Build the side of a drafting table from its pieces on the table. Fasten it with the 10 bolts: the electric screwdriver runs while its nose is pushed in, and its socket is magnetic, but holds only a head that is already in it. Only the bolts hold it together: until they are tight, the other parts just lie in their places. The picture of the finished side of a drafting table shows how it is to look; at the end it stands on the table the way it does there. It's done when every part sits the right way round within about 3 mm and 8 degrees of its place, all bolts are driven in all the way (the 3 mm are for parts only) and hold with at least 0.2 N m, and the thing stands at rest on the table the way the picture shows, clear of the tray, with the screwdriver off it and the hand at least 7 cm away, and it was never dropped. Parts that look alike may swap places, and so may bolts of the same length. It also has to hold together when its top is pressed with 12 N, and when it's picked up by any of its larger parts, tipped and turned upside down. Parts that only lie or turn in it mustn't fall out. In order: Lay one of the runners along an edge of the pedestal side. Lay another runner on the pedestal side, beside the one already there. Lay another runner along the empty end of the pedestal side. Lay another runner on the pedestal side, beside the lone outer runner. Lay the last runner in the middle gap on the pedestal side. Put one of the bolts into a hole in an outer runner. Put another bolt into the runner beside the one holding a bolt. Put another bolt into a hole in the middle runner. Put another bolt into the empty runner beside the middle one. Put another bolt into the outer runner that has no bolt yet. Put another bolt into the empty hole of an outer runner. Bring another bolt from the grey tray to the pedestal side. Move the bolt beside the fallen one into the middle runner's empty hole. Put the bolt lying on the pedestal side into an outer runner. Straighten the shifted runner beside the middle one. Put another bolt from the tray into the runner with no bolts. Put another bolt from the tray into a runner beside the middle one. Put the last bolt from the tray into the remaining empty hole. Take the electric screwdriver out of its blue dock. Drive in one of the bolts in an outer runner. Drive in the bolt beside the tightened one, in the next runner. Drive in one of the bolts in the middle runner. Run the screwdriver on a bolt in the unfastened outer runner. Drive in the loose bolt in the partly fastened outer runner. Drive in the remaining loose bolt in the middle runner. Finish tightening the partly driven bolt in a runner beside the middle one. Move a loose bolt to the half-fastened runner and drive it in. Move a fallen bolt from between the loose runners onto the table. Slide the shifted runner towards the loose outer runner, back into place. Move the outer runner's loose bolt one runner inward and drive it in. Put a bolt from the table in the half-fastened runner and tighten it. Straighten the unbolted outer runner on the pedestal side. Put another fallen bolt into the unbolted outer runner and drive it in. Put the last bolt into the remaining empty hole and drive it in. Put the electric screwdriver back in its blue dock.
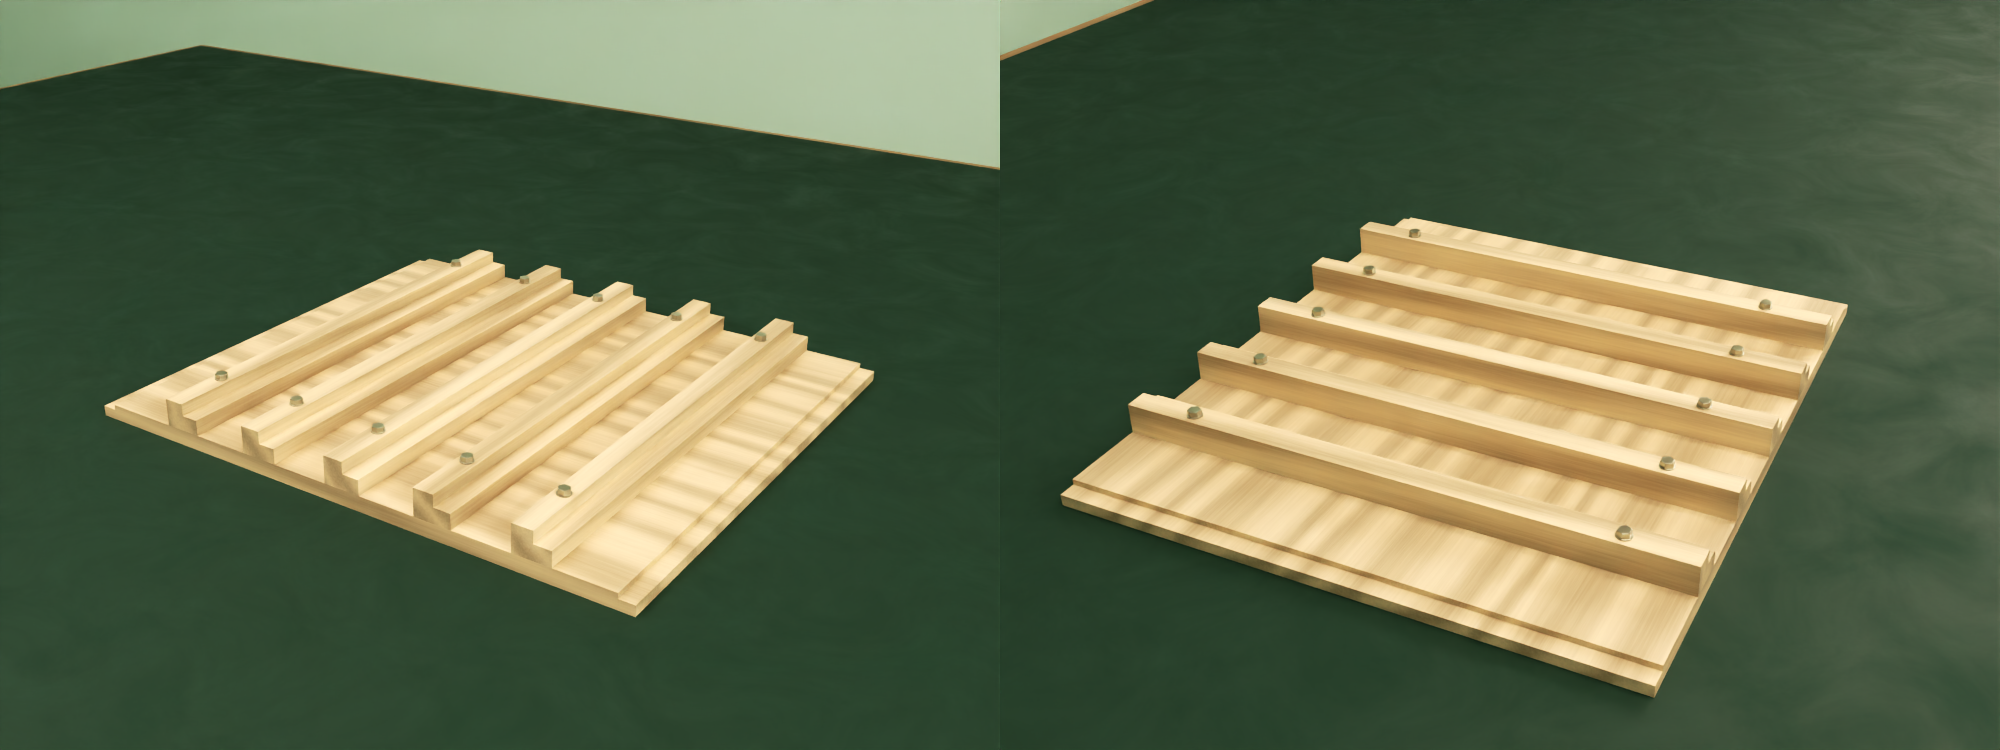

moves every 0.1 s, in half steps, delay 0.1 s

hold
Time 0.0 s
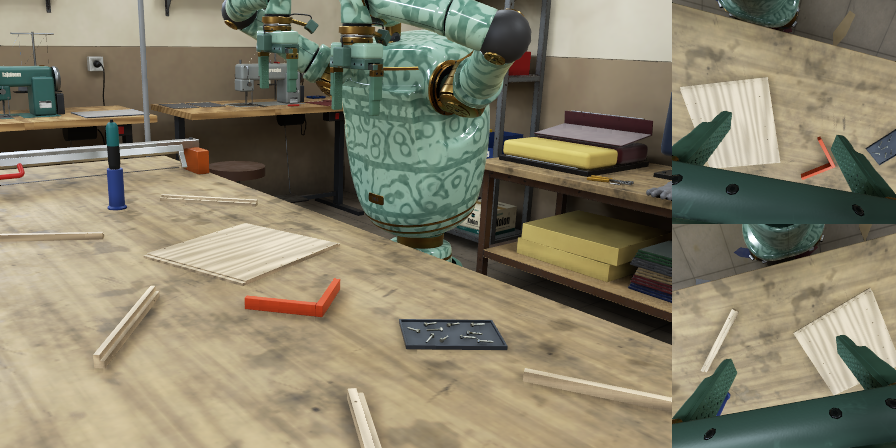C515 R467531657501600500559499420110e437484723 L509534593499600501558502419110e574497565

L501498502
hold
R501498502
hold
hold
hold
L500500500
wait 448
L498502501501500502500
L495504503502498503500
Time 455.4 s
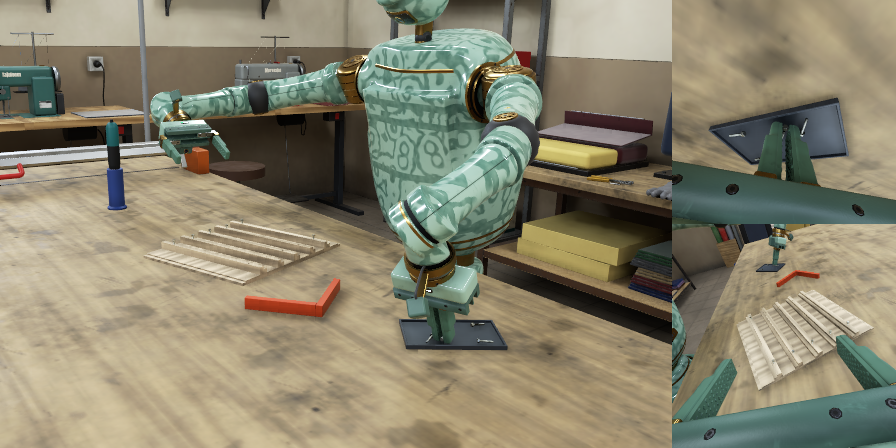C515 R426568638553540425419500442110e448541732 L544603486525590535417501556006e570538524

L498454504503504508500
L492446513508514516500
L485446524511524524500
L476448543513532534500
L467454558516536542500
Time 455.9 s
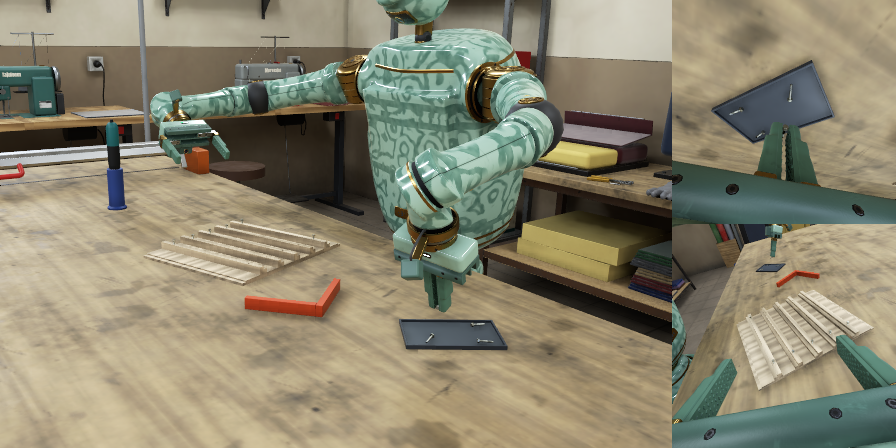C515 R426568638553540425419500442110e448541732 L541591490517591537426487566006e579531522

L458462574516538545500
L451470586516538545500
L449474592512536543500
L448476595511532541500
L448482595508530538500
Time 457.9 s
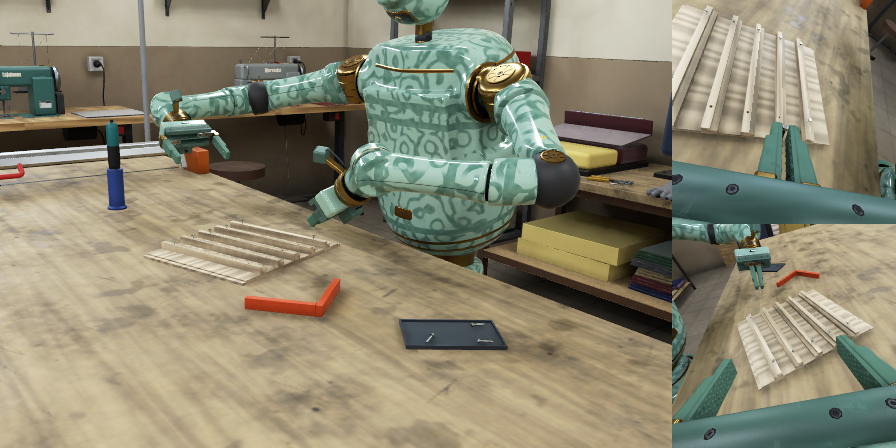C515 R426568638553540425419500442110e448541732 L491588578448558562570487570006e589553526

L490536517493508526500
L496530508497504514500
L498520504
L499514503
hold
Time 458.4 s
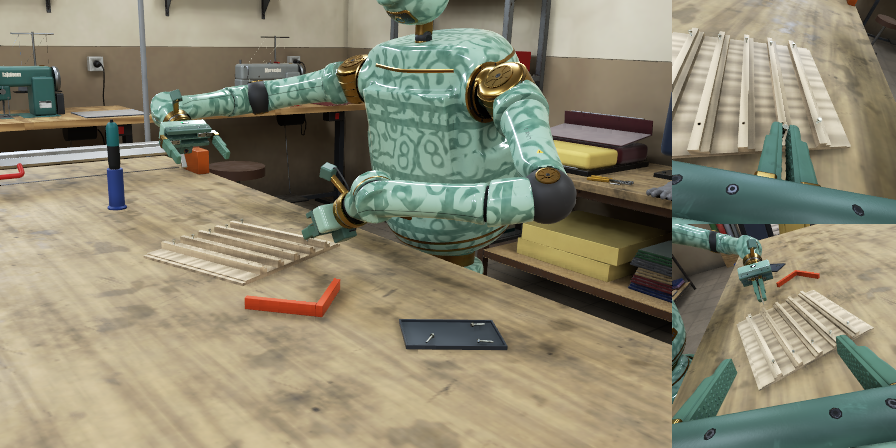C515 R426568638553540425419499442110e448541732 L489596581442551564575502566006e589560530

hold
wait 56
L501500502
L498500504
L492502510
L488502515
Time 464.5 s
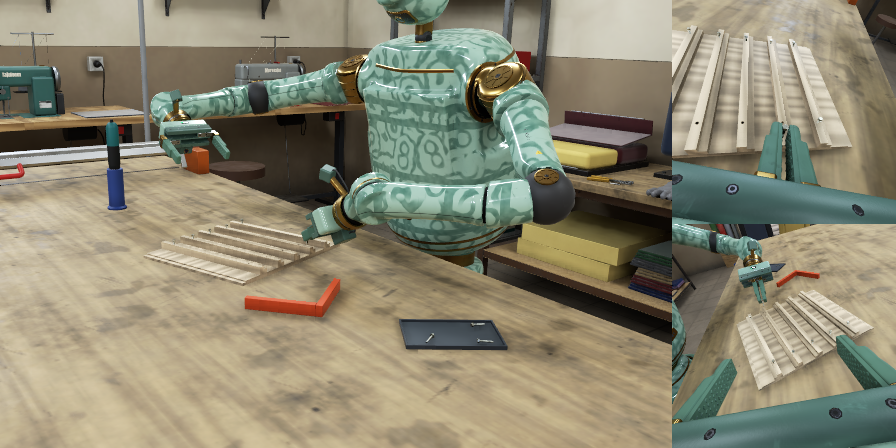C515 R426568638553540425419499442110e448541732 L488596582442551564575502566006e589561530

L485504517
L486502519
L487502516
L491502511
L494504506
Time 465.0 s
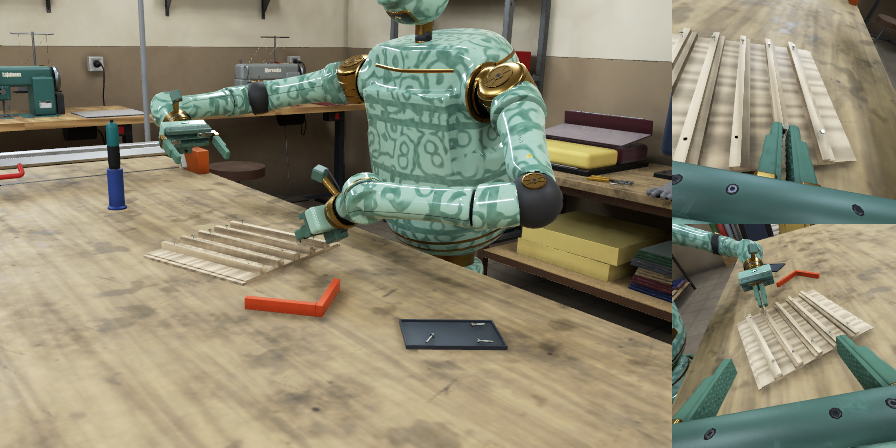C515 R426568638553540425419500442110e448541732 L485597586443551564575502566006e584563531

L499504503
L503504501
L502504499
L500504500
L500502500
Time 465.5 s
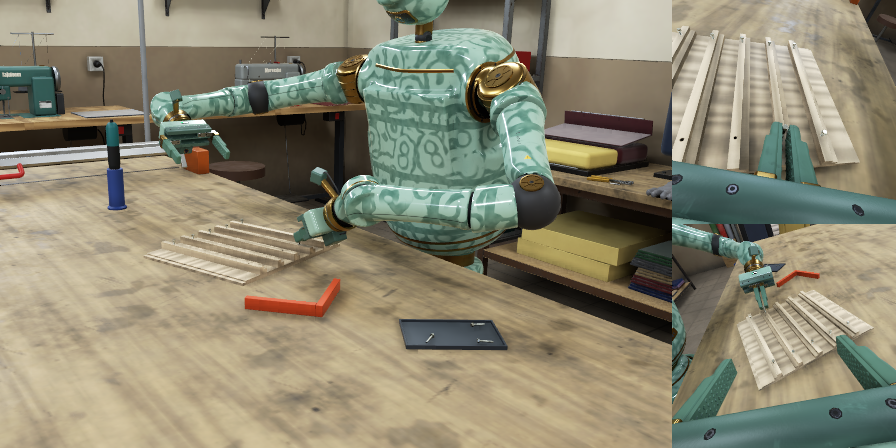C515 R426568638553540425419499442110e448541732 L484599587442551564575502566006e584564531

L501504502
hold
hold
hold
hold
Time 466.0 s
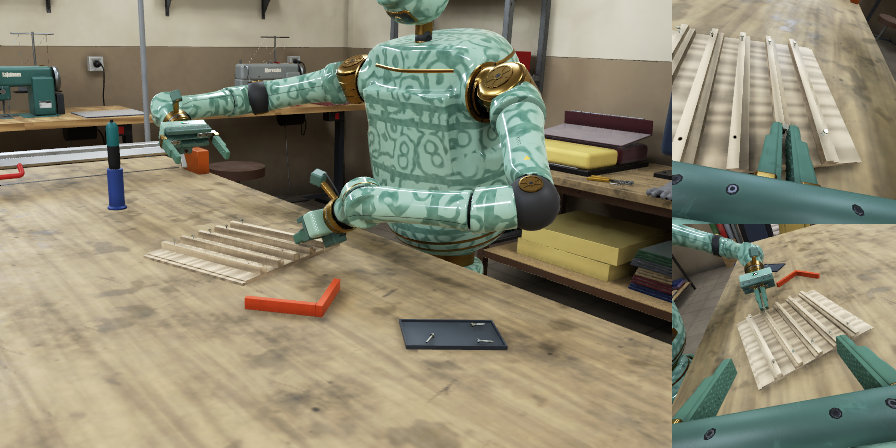C515 R426568638553540425419500442110e448541732 L484599587442551564575502566006e584564532

L502500499
hold
hold
hold
hold
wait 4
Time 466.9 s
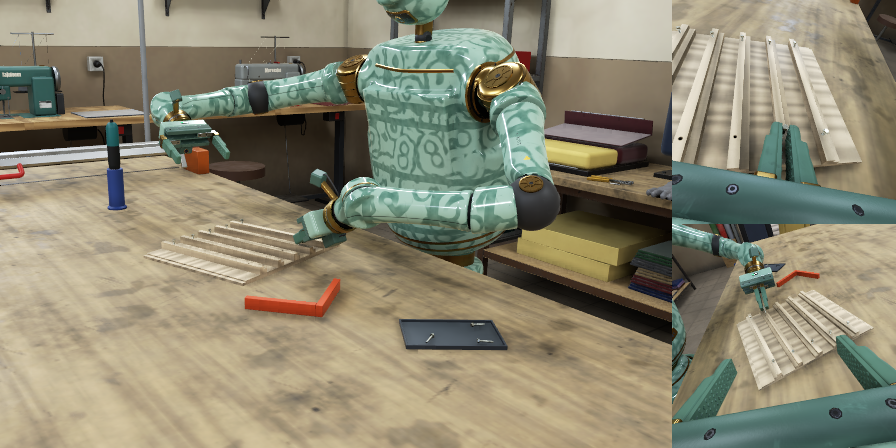C515 R426568638553540425419500442110e448541732 L484599587442551564575502566006e584564532

hold
hold
L501500502
L500500500
hold
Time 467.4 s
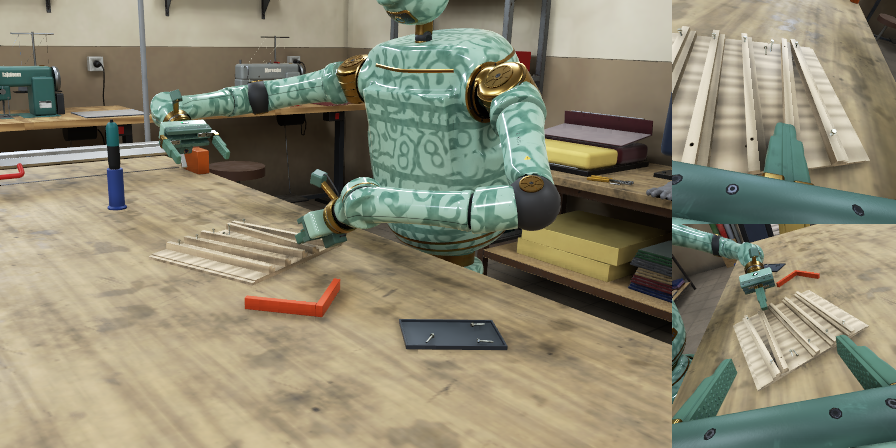C515 R426568638553540425419500442110e448541732 L484600587442551564575502566000e584564532

hold
L501498502
hold
hold
hold
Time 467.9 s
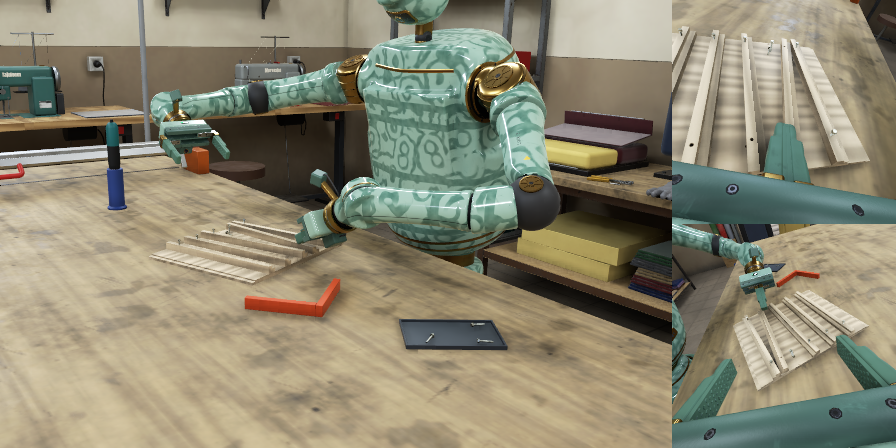C515 R426568638553540425419500442110e448541732 L484599587442551564575502566000e584564532

hold
hold
hold
hold
hold
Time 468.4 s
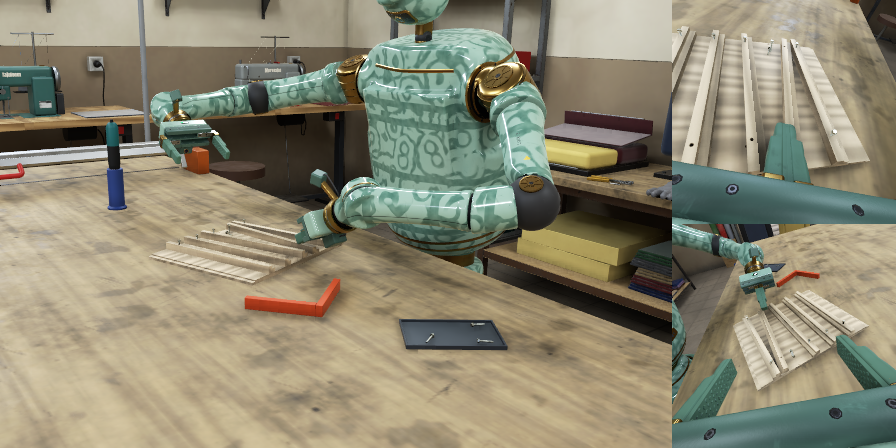C515 R426568638553540425419500442110e448541732 L484599587442551564575502566000e584564532

hold
hold
hold
hold
hold
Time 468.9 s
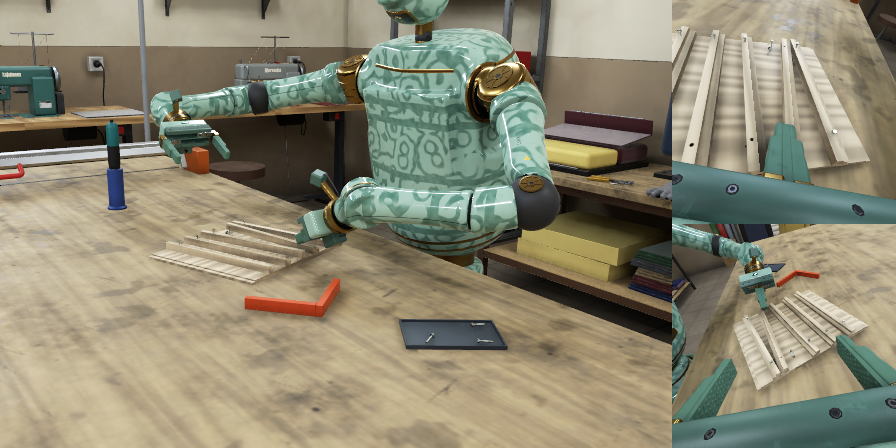C515 R426568638553540425419500442110e448541732 L484599587442551564575502566000e584564532

hold
hold
hold
hold
hold
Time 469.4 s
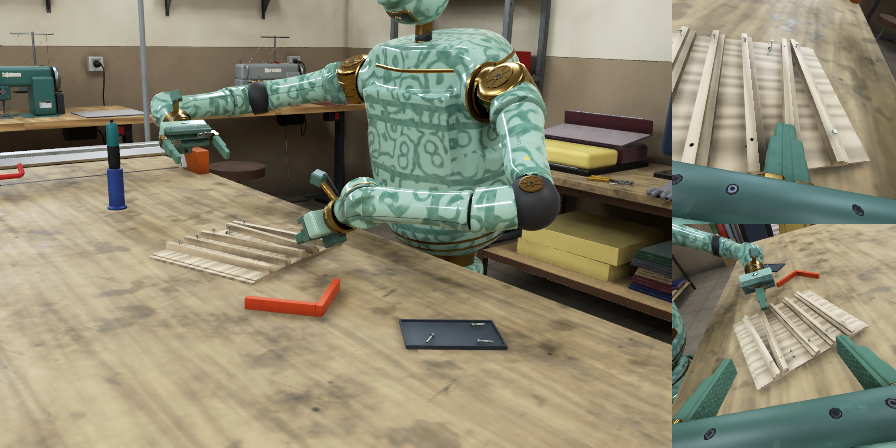C515 R426568638553540425419500442110e448541732 L484599587442551564575502566000e584564532

hold
hold
hold
hold
hold
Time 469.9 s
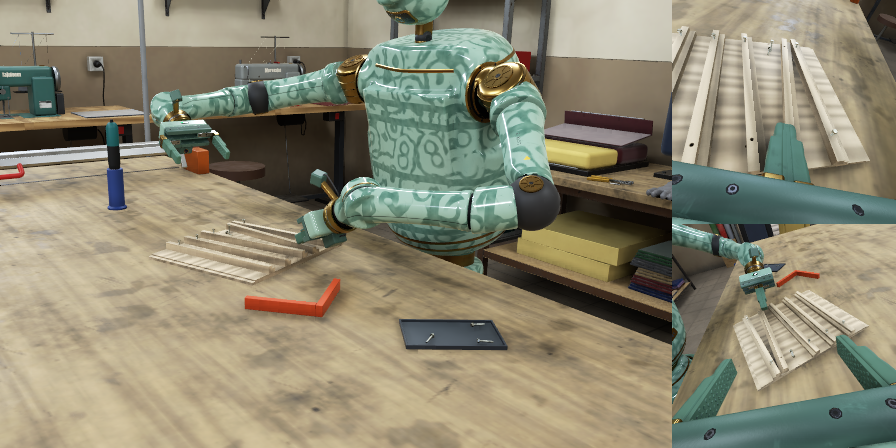C515 R426568638553540425419500442110e448541732 L484599587442551564575502566000e584564532

hold
hold
hold
hold
hold
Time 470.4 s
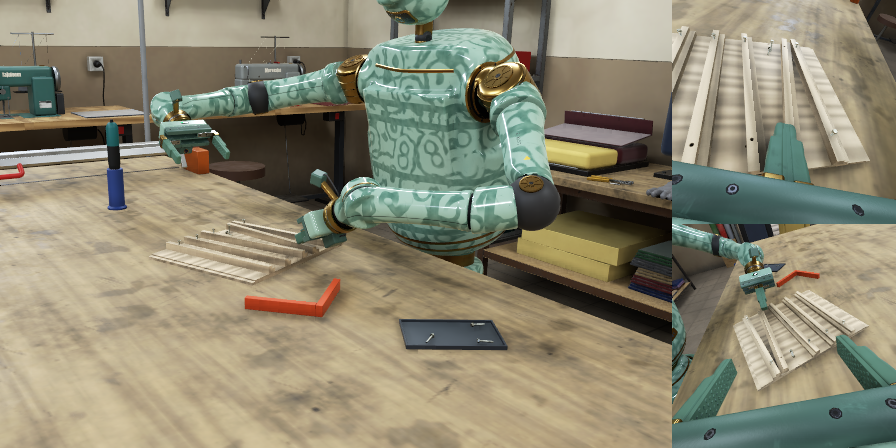C515 R426568638553540425419500442110e448541732 L484599587442551564575502566000e584564532

hold
hold
hold
hold
hold
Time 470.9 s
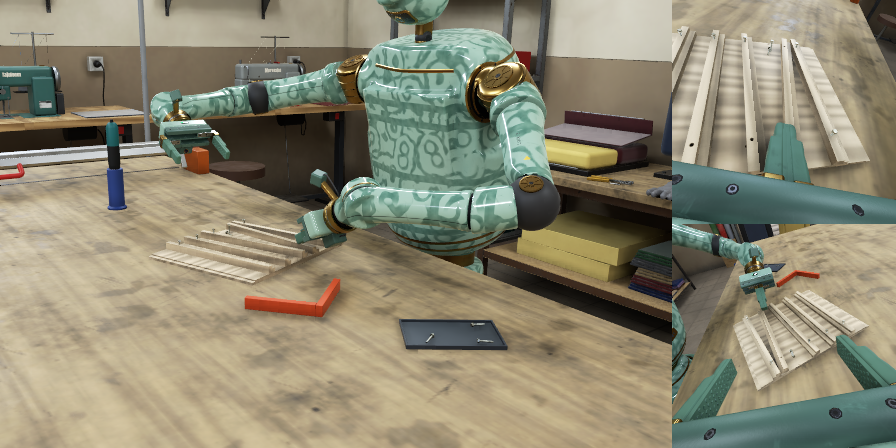C515 R426568638553540425419500442110e448541732 L484599587442551564575502566000e584564532

hold
hold
hold
hold
hold
